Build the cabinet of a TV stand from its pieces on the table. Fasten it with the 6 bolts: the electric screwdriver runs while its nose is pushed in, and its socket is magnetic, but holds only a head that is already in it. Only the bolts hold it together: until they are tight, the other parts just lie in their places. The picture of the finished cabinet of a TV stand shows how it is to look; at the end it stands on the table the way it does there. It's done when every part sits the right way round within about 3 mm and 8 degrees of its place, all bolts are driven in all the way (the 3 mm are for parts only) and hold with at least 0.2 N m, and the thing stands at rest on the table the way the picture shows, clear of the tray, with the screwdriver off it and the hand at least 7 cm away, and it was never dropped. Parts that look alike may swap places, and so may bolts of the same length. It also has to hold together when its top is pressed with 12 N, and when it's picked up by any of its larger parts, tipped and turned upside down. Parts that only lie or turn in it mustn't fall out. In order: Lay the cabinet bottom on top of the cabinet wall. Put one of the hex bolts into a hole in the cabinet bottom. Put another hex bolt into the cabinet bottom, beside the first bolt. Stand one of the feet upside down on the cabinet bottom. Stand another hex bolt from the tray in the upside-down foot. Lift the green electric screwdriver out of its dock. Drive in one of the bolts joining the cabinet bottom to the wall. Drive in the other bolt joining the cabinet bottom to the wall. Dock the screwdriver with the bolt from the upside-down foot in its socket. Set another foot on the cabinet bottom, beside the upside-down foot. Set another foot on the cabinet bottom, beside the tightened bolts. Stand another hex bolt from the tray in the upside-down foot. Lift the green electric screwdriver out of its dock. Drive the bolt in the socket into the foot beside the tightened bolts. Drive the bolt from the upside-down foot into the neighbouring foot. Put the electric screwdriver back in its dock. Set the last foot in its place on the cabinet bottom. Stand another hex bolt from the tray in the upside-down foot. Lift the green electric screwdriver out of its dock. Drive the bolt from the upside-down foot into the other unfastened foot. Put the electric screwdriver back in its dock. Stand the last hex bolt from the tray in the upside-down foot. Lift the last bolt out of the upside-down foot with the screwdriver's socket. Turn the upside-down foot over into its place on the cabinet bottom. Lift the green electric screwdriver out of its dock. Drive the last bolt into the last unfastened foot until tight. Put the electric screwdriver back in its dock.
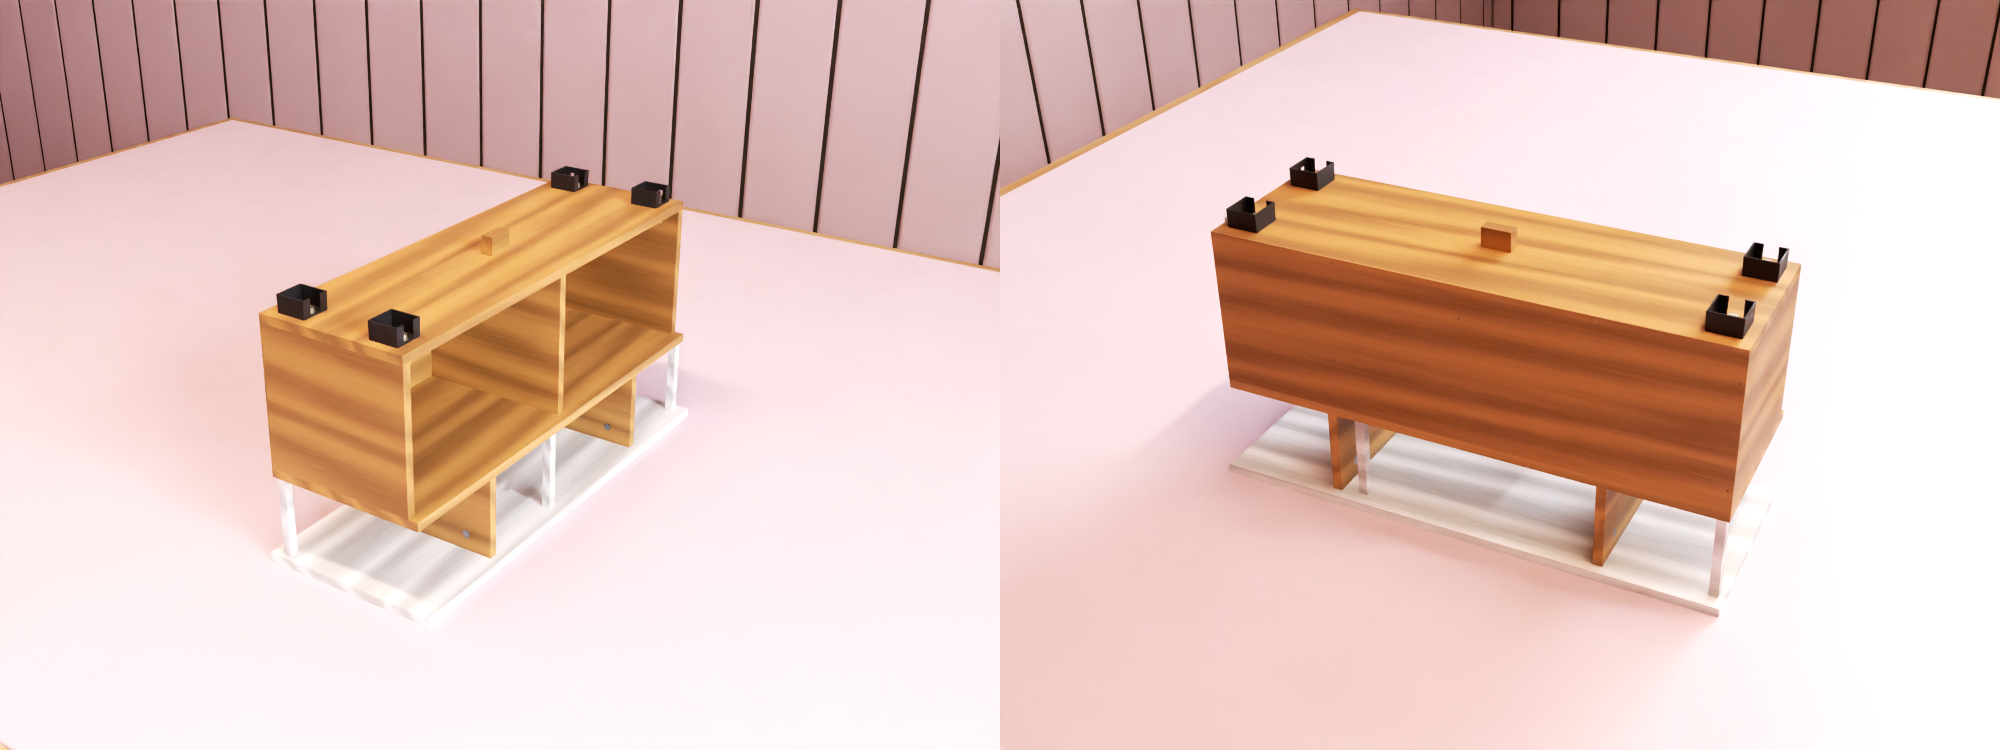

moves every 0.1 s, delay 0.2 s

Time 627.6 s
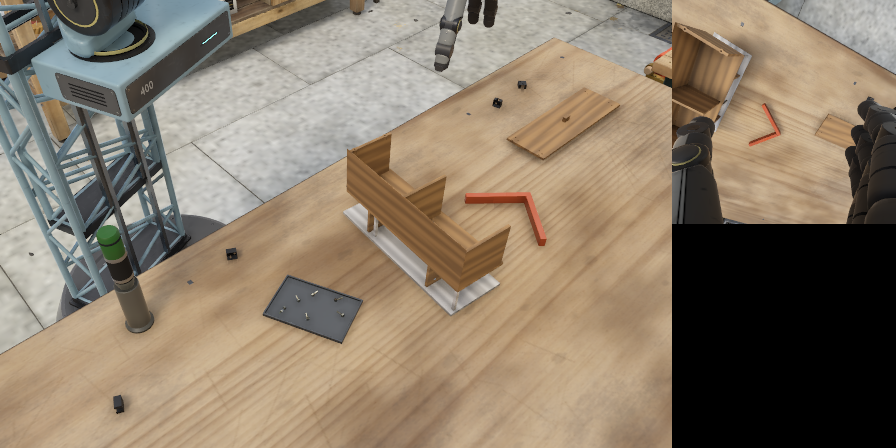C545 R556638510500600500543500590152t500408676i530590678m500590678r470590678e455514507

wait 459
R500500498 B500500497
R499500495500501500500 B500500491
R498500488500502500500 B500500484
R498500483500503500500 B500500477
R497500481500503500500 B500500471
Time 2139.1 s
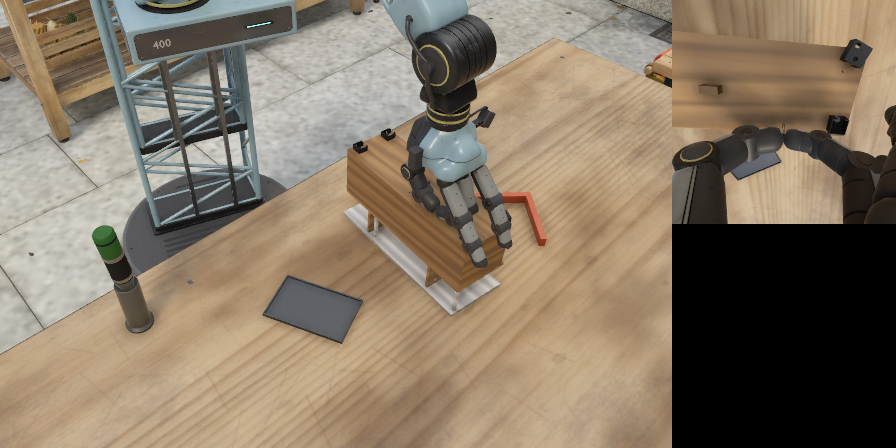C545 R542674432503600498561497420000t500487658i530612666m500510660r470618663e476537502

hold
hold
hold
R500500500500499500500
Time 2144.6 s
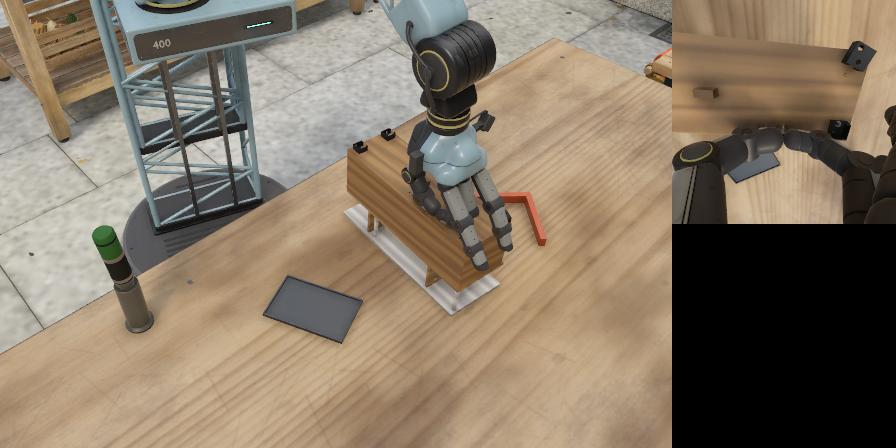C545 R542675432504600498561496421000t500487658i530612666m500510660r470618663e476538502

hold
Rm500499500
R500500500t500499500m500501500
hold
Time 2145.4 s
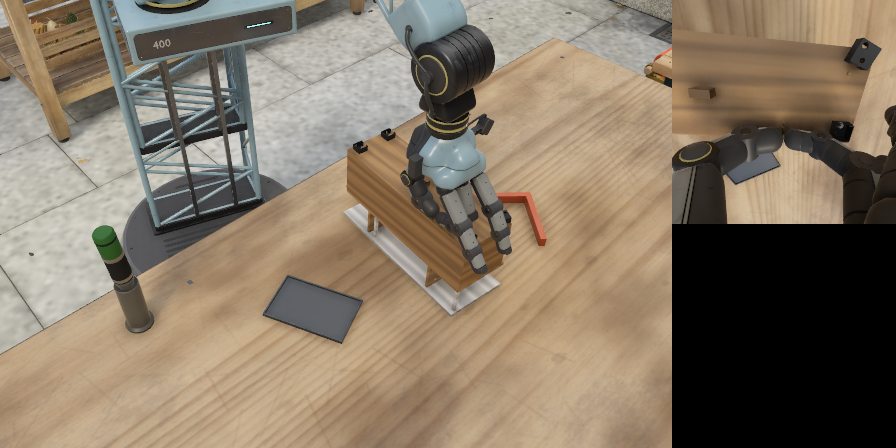C545 R542677432504600498561496421001t500486658i530612666m500511660r470618663e477538502

Ri500508494r500505496
Ri500508494r500505496
Ri500505496
Ri500504497r500502498
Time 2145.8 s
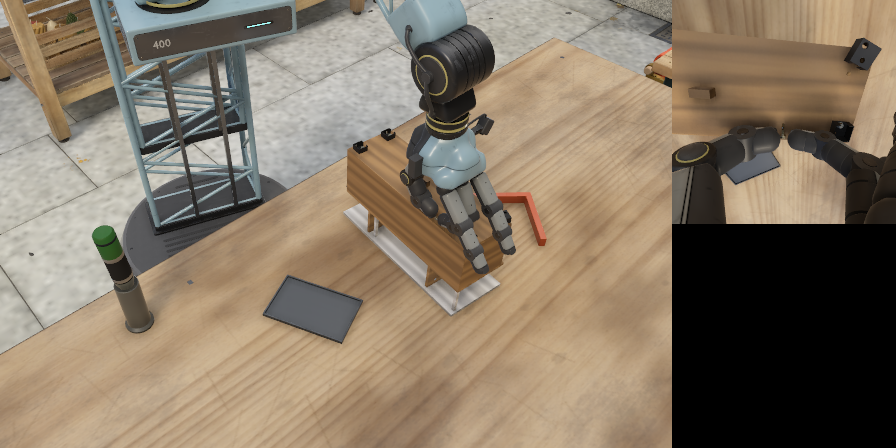C545 R542677432504600498561496421007t500484658i530620660m500514660r470622659e477538502

hold
hold
Rr500501499
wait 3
R499499500501500499500
R499497500503500496500
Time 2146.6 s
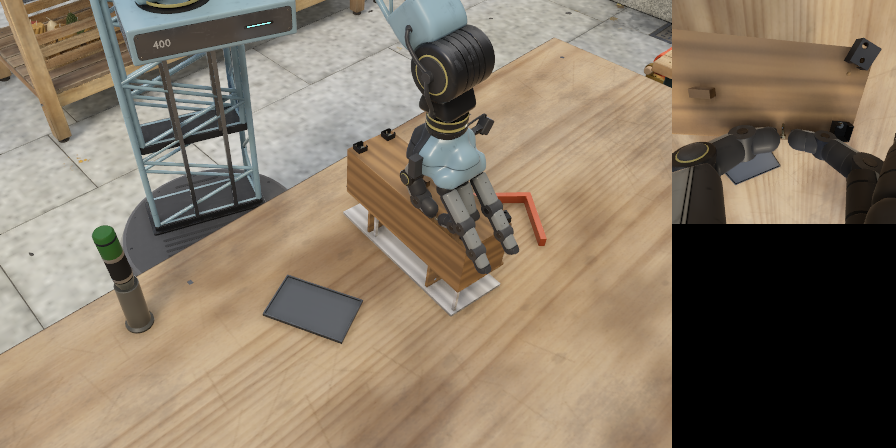C545 R542677432504600498561496421007t500484658i530624657m500514660r470625657e477538502

R498496499507500491500e483499487
R497497498512500486500e478502481
R496499497515499482500e474506474
R496499496517499480500e471511469
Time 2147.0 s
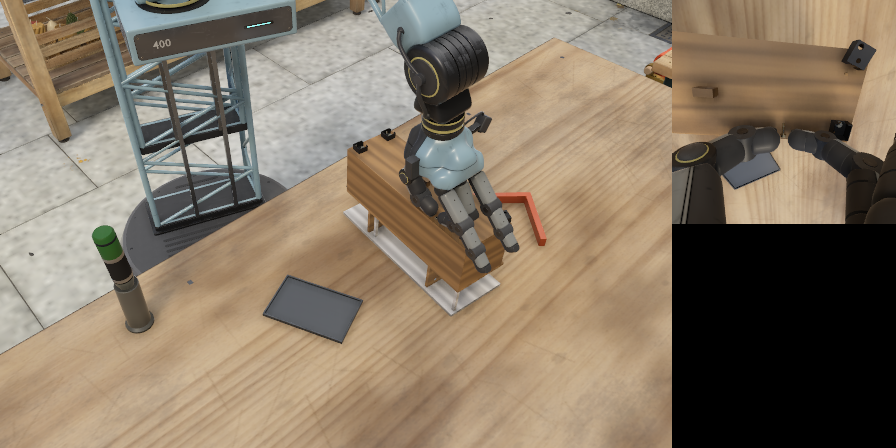C545 R542675432512599505561497421007t500484658i530624657m500514660r470625657e471538497

R496499497518499478500e471515466
R496500497519499477500
R497501497519499477500
R496501496519500477500e461534455
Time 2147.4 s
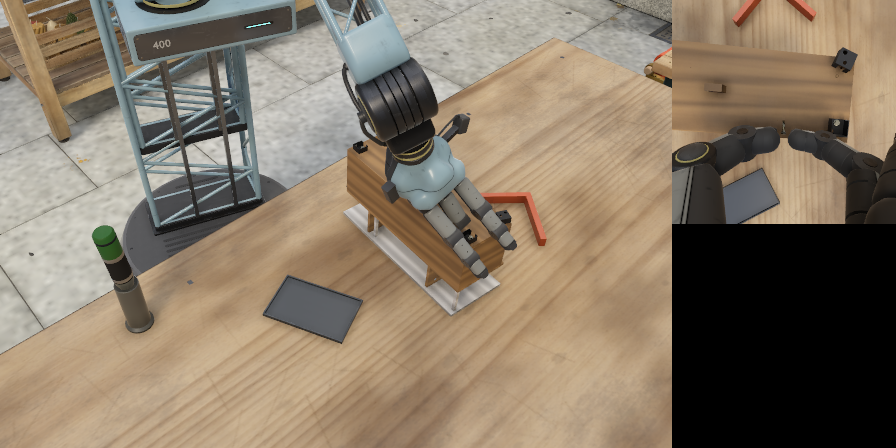C545 R541675432537589526561498421007t500484658i530624657m500514660r470625657e459543485

R497500497519500478500
R497501499518499479500
R497501498516499480500
R497501498514500483500
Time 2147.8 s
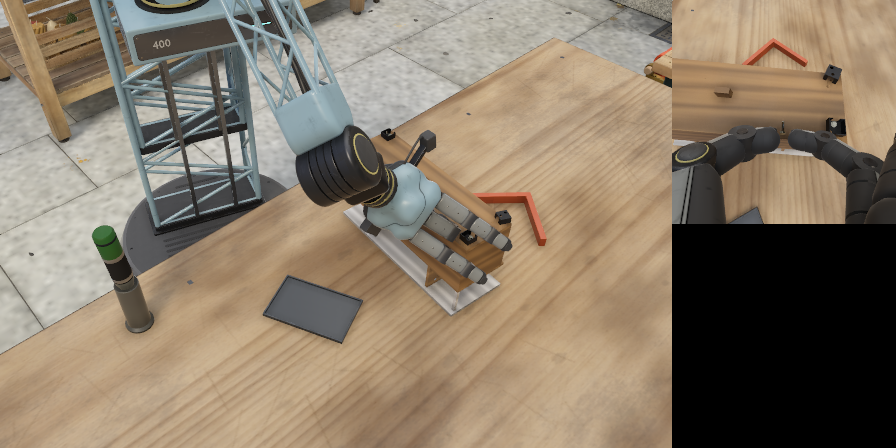C545 R541675431560565546562499421007t500484658i530624657m500514660r470625657e445557469

R498501499511500487500
R499502500507500492500
R501502501504500495500
hold
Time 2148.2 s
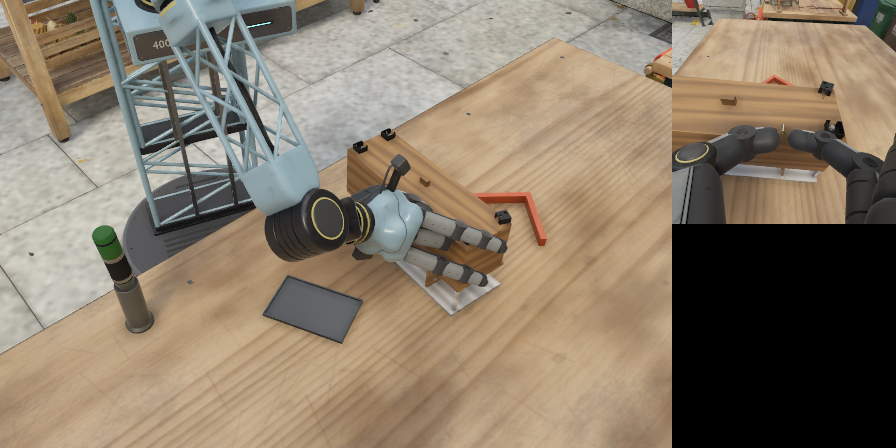C545 R540675431571543556562499422007t500484658i530624657m500514660r470625657e438569460

hold
hold
hold
hold
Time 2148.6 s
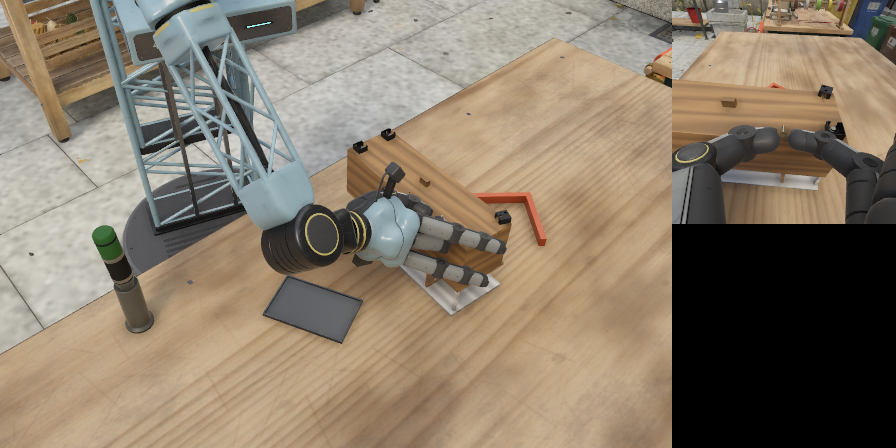C545 R540675431572540557562499422007t500484658i530624657m500514660r470625657e437570459

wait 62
R501501501
R503502503
hold
hold
hold
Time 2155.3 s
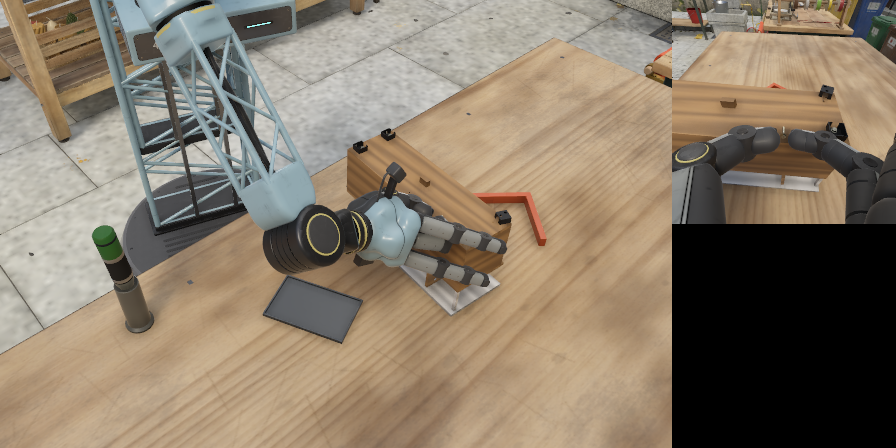C545 R541675432572540557562499422007t500484658i530624657m500514660r470625657e437570459

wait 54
R501500500
hold
R502500501
hold
hold
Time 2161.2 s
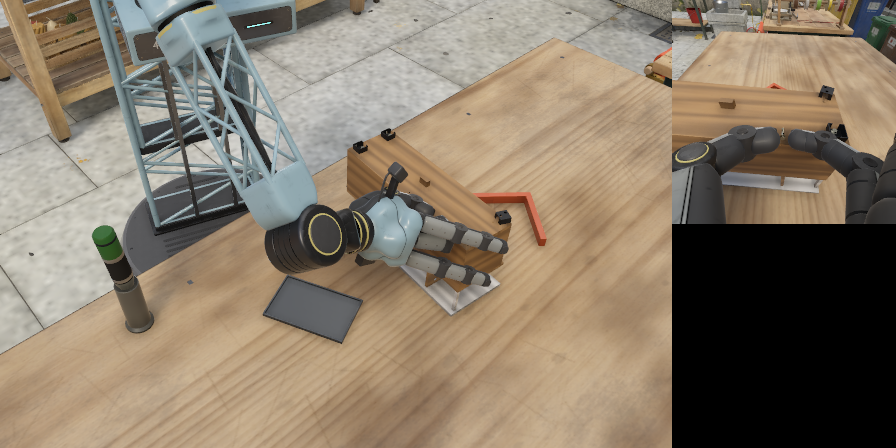C545 R541675432572540557562499422007t500484658i530624657m500514660r470625657e438570459

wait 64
R499500500
R499500499
hold
hold
hold
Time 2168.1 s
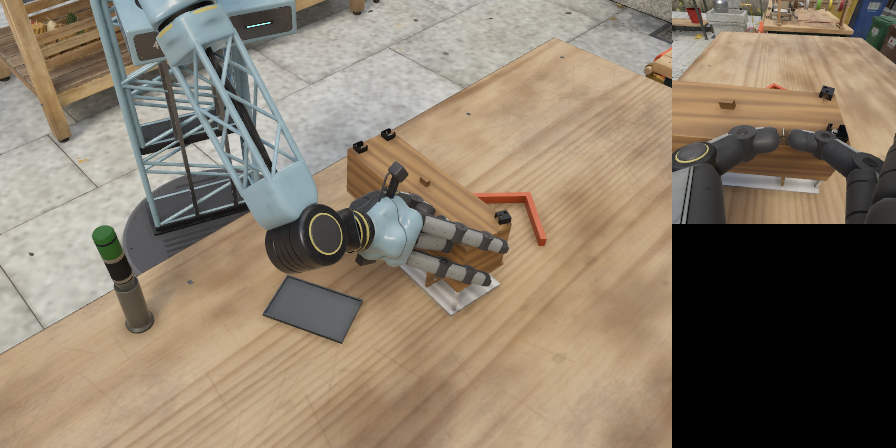C545 R541675432572540557562499422007t500484658i530624657m500514660r470625657e438571459

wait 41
Rt500503500m500497500
Rt500505500m500495500
Rm500495500
Rt500504500m500495500
Rt500504500m500496500
Rt500500499m500498498r500499501
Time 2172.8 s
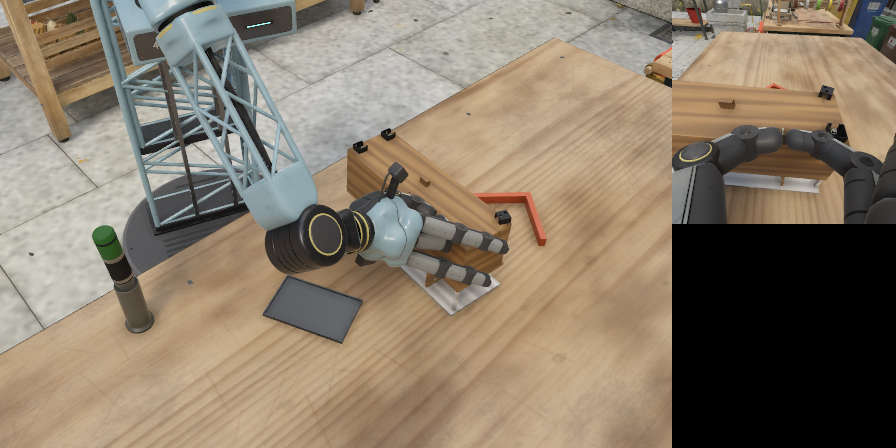C545 R541676432572540557562499422000t500487658i530624657m500511660r470625657e438571459

Ri500497502m500497498r500495504
Rt500501499i500496503m500496498r500493506
R500499500i500496503r500493506
R500497500i500494505r500494505
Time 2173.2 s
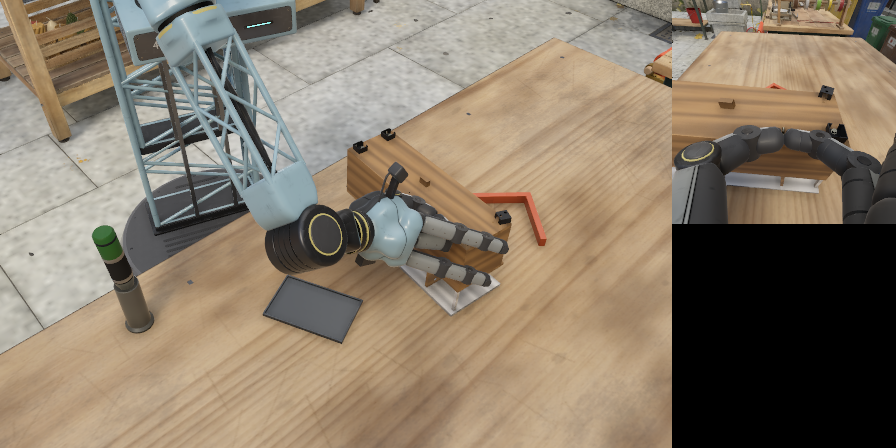C545 R541676432572540557562499422000t500487658i530622659m500509660r470622659e438571459

R500496500i500494505
R499495500
R500495500i500497502
hold
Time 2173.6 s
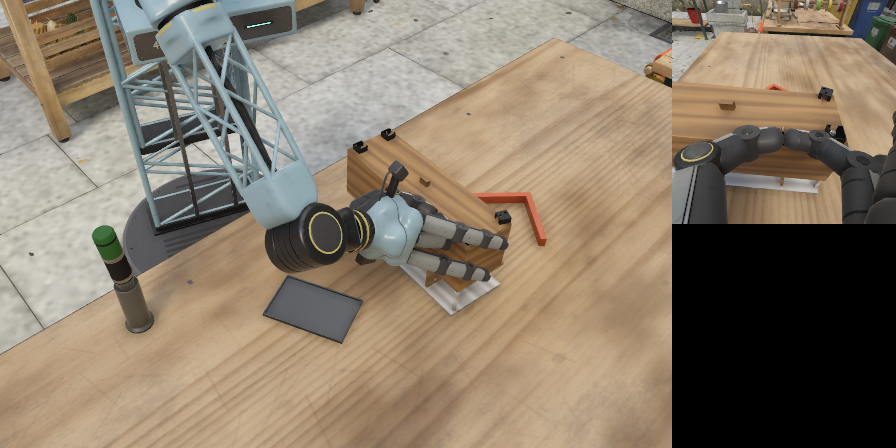C545 R541674431572540557562499422000t500487658i530616664m500509661r470616664e438570460

Rm500496498r500499501
hold
Rr500499500
Rr500501499
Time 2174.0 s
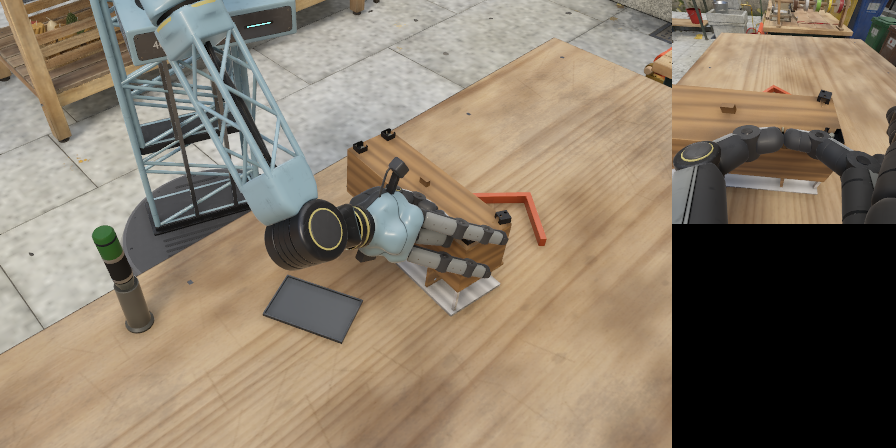C545 R542673431572540557562499422000t500487658i530614665m500509661r470615665e438569460

hold
Rr500499500
Rr500499501
hold
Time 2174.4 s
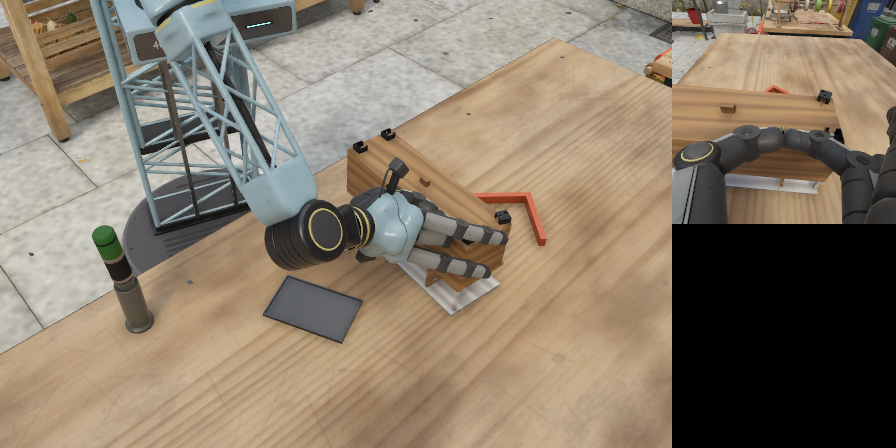C545 R542673431572540557562499422000t500487658i530614665m500509661r470615665e438569460

hold
hold
hold
Rr500501499
hold
hold
Rr500499500
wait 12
R499499500m500496497
R498495499t500503499i500498502m500495497r500498502
R497491497499500501500i500496503r500496503
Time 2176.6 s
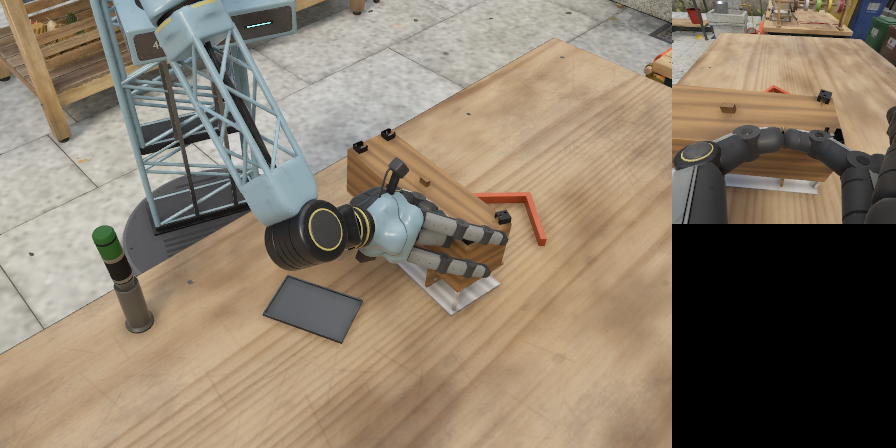C545 R541673431572540557562499422000t500487658i530614665m500509661r470614665e437569460

R502487497498501504500i500494504r500495504
R509487498496501507500i500497502r500495503
R514489500493502511500t500503498i500497502
R513492501491502515500i500497502r500497502
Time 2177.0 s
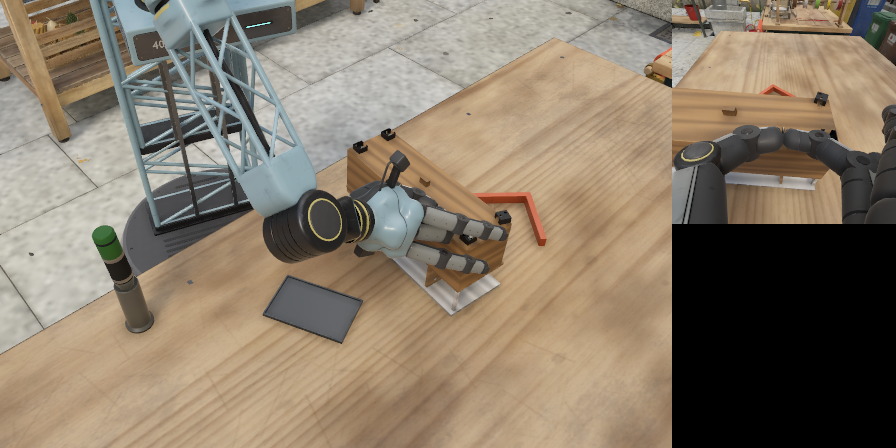C545 R542669430571545555561500421000t500487659i530610669m500509661r470609669e439564463

R512493502490503516500
R512494501490503517500i500498501
R512496501490503517500
R512496501489503517500
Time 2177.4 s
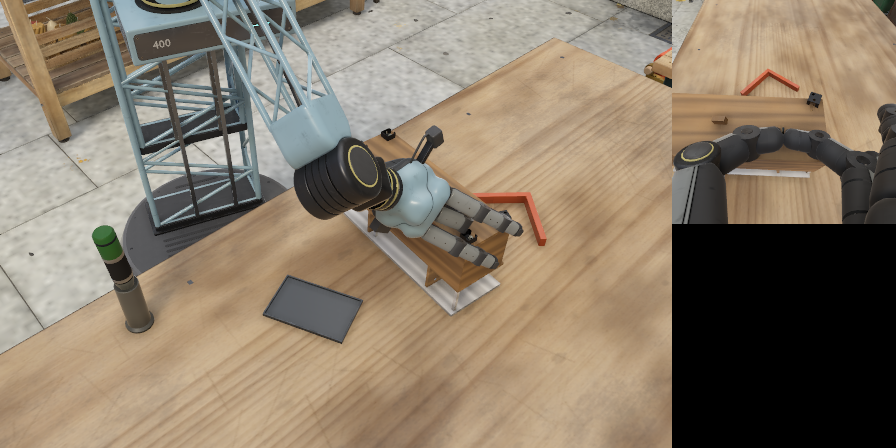C545 R547667430562562547558503419000t500487659i530607670m500509661r470607670e446555470

R512497502489503517500
R512496503489503517500
R513497503490503517500
R513497503490503517500
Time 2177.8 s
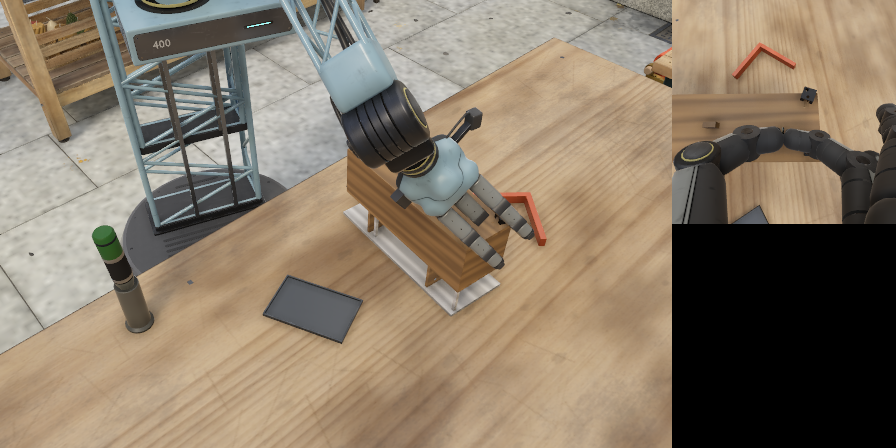C545 R551666430547581535554505416000t500487659i530606670m500509661r470607670e458546481

R513498502490503518500
R513498502489503518500e541498533
R514499503489502517500
R514499504489502517500
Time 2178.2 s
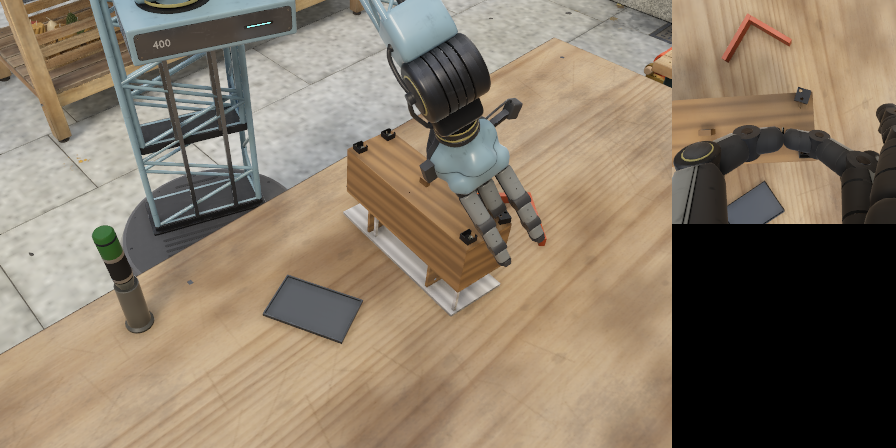C545 R556665431525595520548506412000t500487659i530606670m500509661r470607671e476543496

R513500503490503518500
R514500503490503518500
R513500502489503518500
R513501502489503517500
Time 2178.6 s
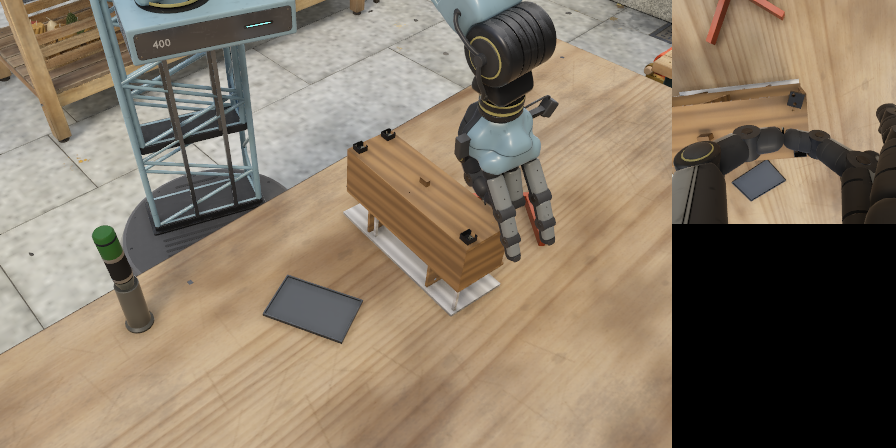C545 R561665432502600506543504410000t500487658i530606670m500509661r470606671e492546507

R513501502490503517500
R514502502491502516500
R512504502493501512500
R508508502495501508500
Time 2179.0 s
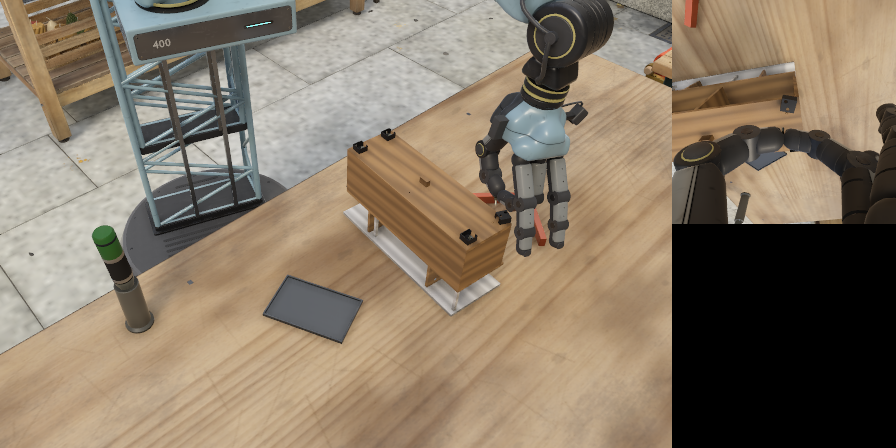C545 R566665432480598493538501408000t500488658i530606670m500509661r470606671e505556515

R503511500
R501514499
R500510499
R500505500
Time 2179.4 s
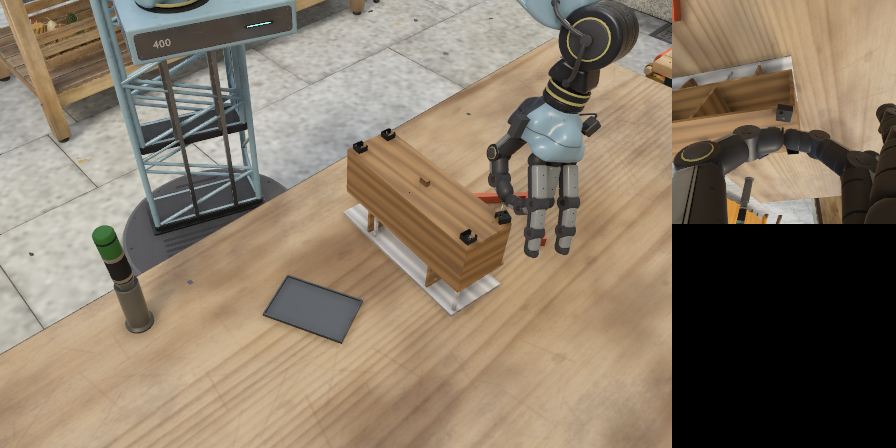C545 R569669432473596489537500407000t500488658i530606670m500509661r470606671e511562516

hold
hold
hold
hold
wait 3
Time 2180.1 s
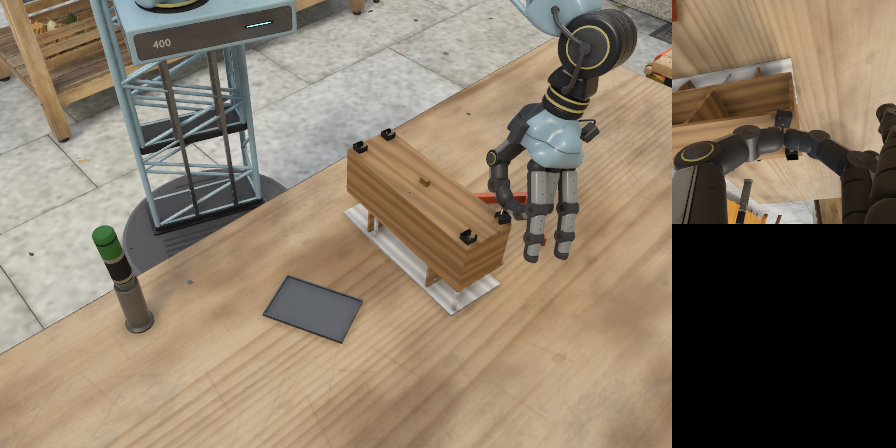C545 R569670432473596489538500407000t500488658i530606670m500509661r470606671e511563516

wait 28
R500500501
R500501501
R500502501
R500502500
R500503500
hold
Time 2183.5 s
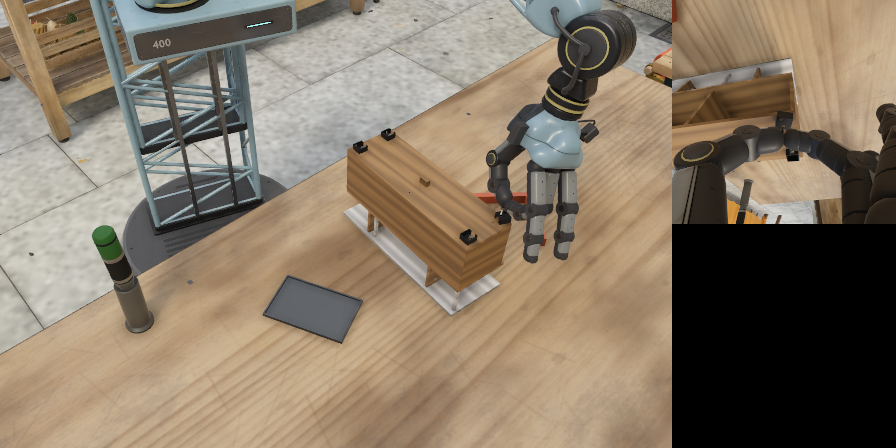C545 R569671432473596489538500407000t500488658i530606670m500509661r470606671e511563516

hold
R500500500
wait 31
R499501500
R499501499
R499502499
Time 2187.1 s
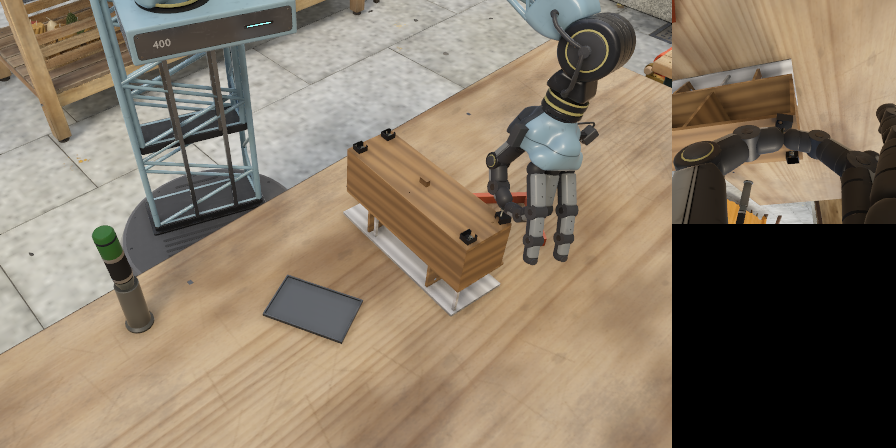C545 R569671432473596489538500407000t500488658i530606670m500509661r470606671e511563516

R499502499
R499502499
R500502499
R500502499
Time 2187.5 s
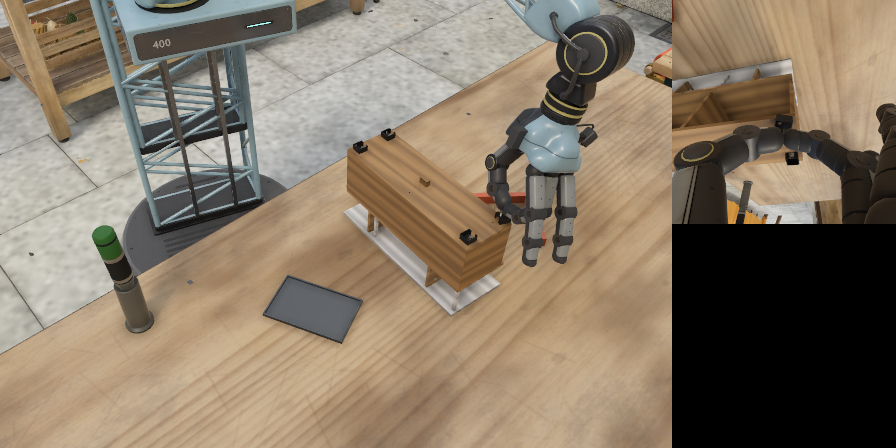C545 R569672432473596489538500407000t500488658i530606670m500509661r470606671e511564516

R499502500
R499501500
Rt500502499m500497498
Rt500501500m500499500
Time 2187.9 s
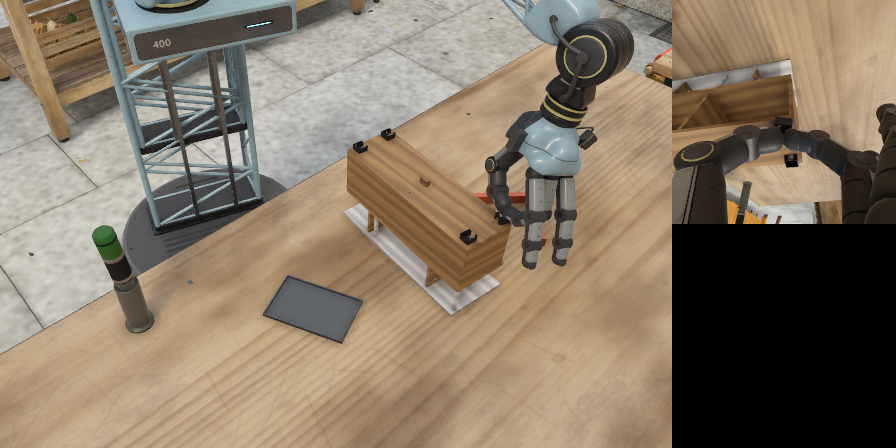C545 R569673432473596489538500407000t500488658i530606670m500509661r470606671e511564516

Rt500499500m500501500
Rt500498500i500505497m500503500r500505497
Rt500495499i500511492m500506499r500511492
Ri500514490r500514490
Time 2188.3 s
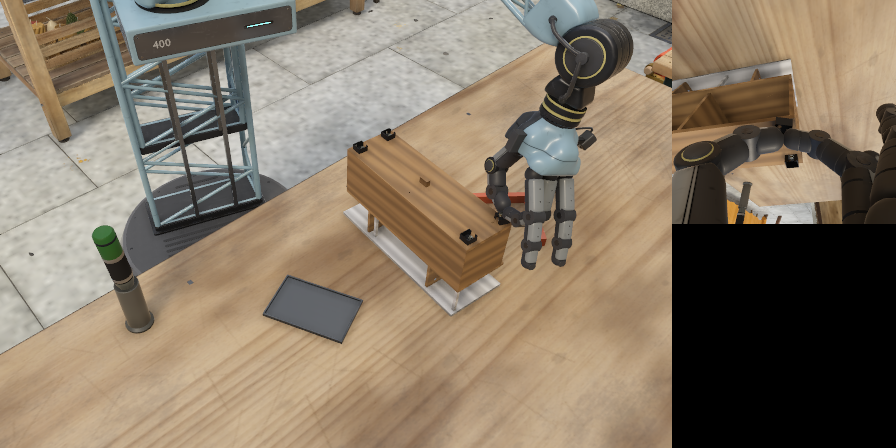C545 R569673432473596489538500407000t500487658i530607670m500510661r470607670e511564516

Rt500497500i500512491r500512491
Rt500499500i500508493r500508493
Ri500505496r500504496
R500498500r500503497
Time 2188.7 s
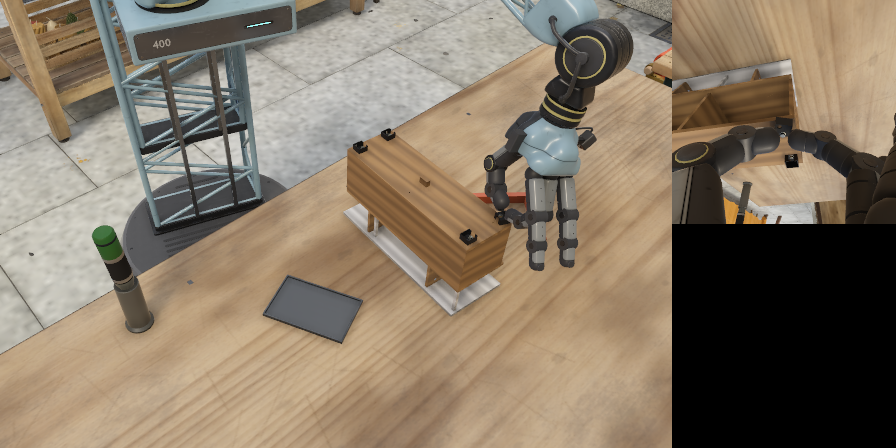C545 R569673432473596489538500407008t500483658i530621660m500515660r470622660e511564516

R499496500
R499494500
R499494500
R500496499
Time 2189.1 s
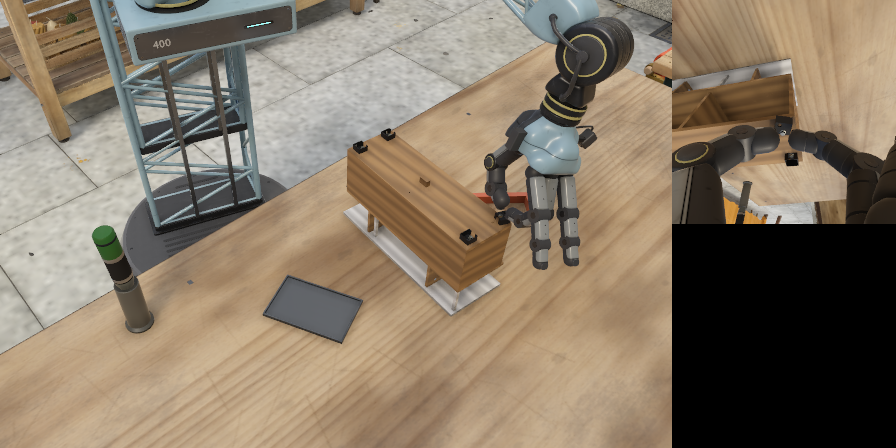C545 R568672432473596489538500407008t500483658i530625657m500515660r470624657e511563516

hold
hold
hold
hold
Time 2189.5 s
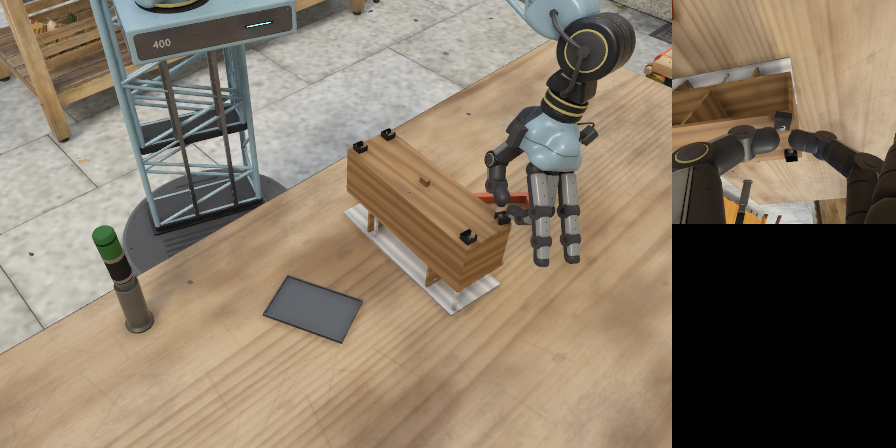C545 R568671431473596489538500407008t500483658i530625657m500515660r470624657e511563516

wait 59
R500493500
R500484500
R499478501
R499479501
R500486500
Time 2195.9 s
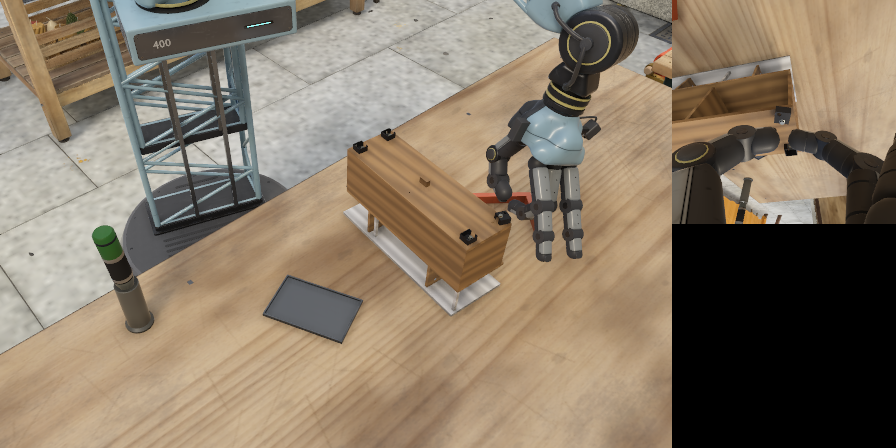C545 R568666432473596489538500407008t500483658i530624657m500515660r470624657e510561516

R500493500
hold
hold
hold
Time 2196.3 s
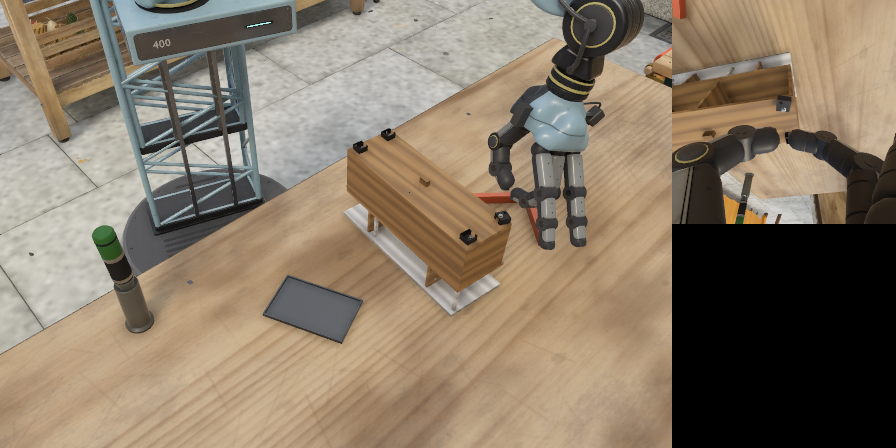C545 R568662432473596489538500407008t500483658i530624657m500515660r470624657e509559517

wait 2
Rt500491509i500496504m500508508r500496504
Rt500471519i500485511m500532519r500485511
Rt500442521i500478516m500552520r500473518
Rt500437512i500472517m500561511r500474516
Rt500451502i500478511r500479511
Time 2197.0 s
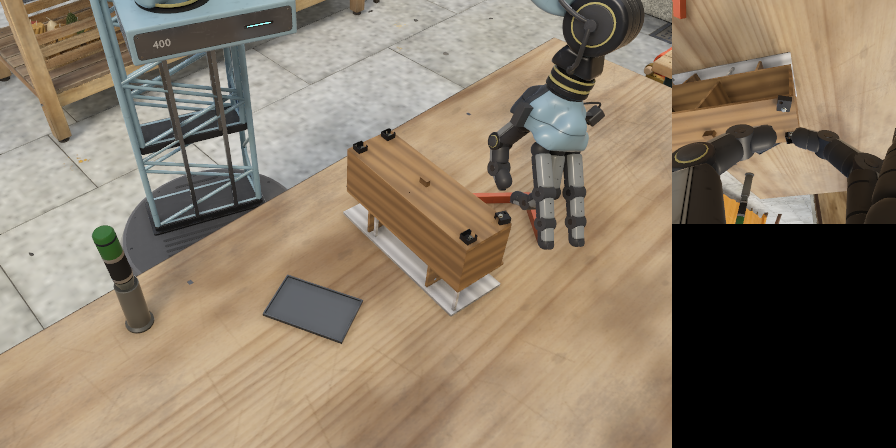C545 R568662432473596489538500407039t500469670i530616664m500532674r470617664e509559517

Rt500473496
Rt500485496m500513497
hold
hold
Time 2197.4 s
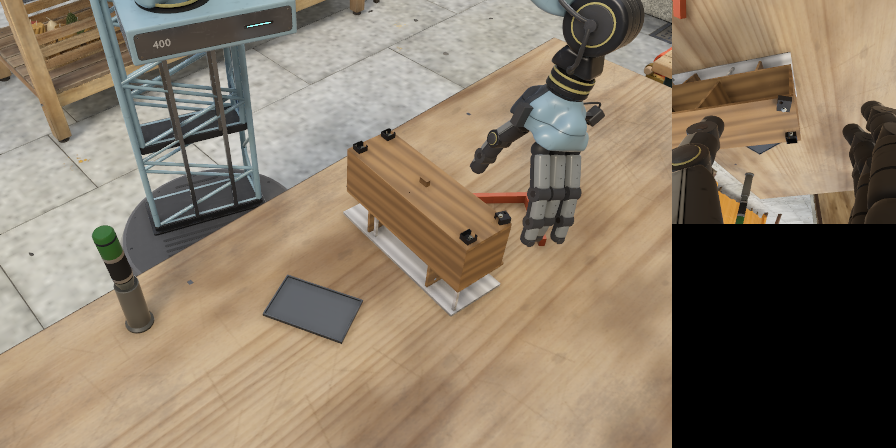C545 R568662432473596489538500407148t500413678i530591678m500584680r470592677e509559517

hold
hold
hold
hold
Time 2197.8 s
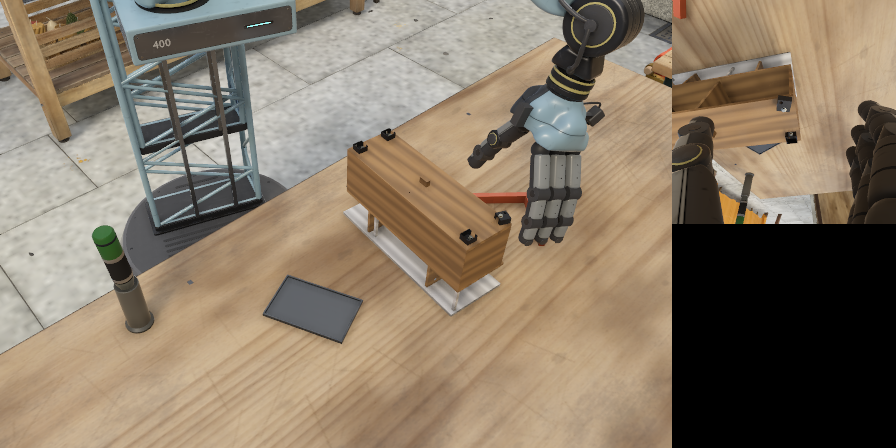C545 R568662432473596489538500407152t500407676i530590678m500590678r470591678e509559517

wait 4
Rt500501500i500499500r500499500
R498498499t500504500i500495500m500496500r500495500
R494496499t500508500i500492500m500493500r500492500
R484496497t500510500i500490500m500490500r500490500
R470499495500501500500t500510499i500490500m500490499r500490500
R458502492500502499500t500509499i500490500m500490499r500490500
R451506490500503499500t500508500i500489500m500490500r500489500
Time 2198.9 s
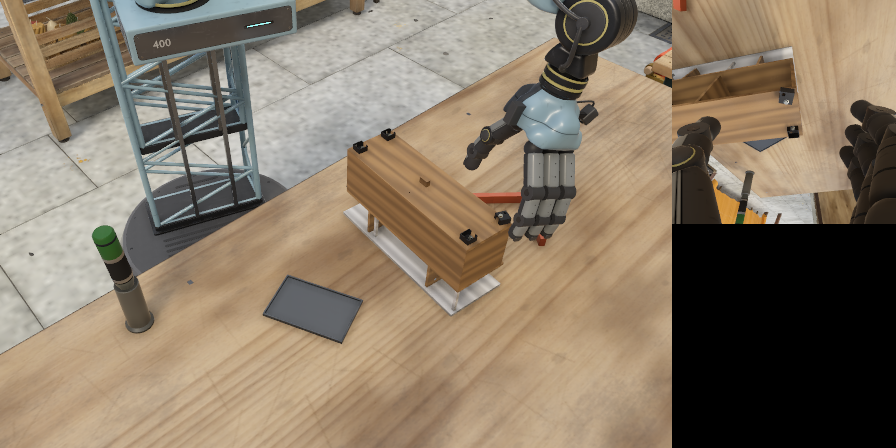C545 R562661431473596489537500407139t500417676i530579678m500580679r470579678e506555517

R449507490500505499500t500507500i500489500m500489500r500489500e483480499
R449507490500507499500t500507500i500488500m500489500r500489500
R448505490500507499500t500507500i500489500m500488500r500489500
R447504489500507499500t500507499i500488500m500488500r500488500
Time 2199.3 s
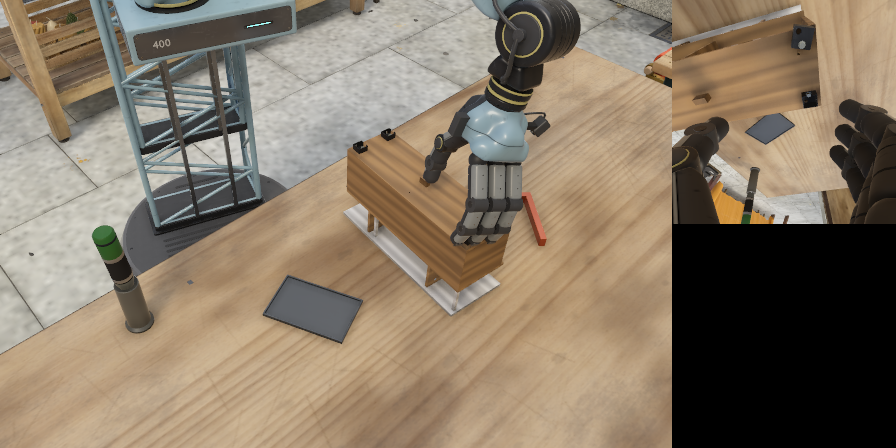C545 R542664427474596491531499405117t500426676i530566678m500567678r470567678e499546517

R448505490500507499500t500508499i500488500m500488500r500488500
R448506491500508499500t500509500i500488500m500488500r500488500
R448506491500508499500t500510500i500488500m500488500r500488500
R448506490501508499500t500510500i500488500m500488500r500488500
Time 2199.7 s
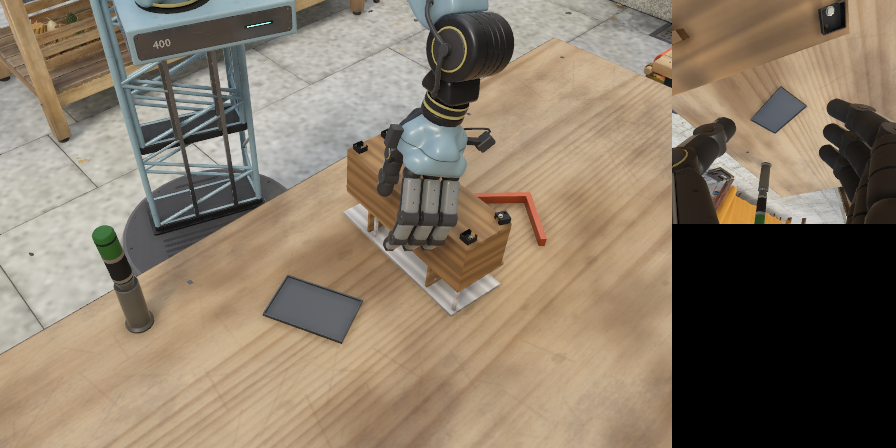C545 R520666423475596493521499402095t500434676i530552678m500553678r470553678e490539515

R449506490501507499500t500511500i500495500m500489500r500489500
R450506490500507498500t500511500i500495500m500495500r500495500
R450506490500507498500t500510500i500496500m500496500r500496500
R450506491500508499500t500511500
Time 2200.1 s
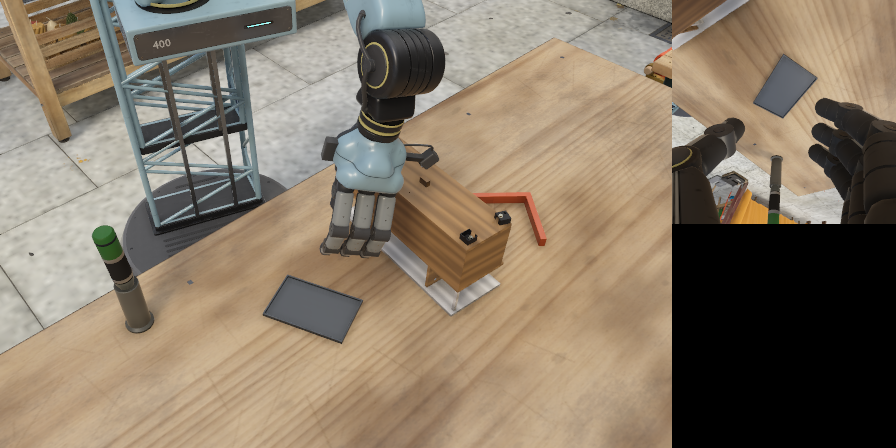C545 R499669419476597496511499401072t500446676i530542678m500541678r470540678e482535510

R449507490500508499500t500506500i500499500m500499500r500499500
R449508490500507499500t500502500i500498500m500497500r500497500e484498489
R448507489500507499500t500502500i500497500
R448505491500508499500
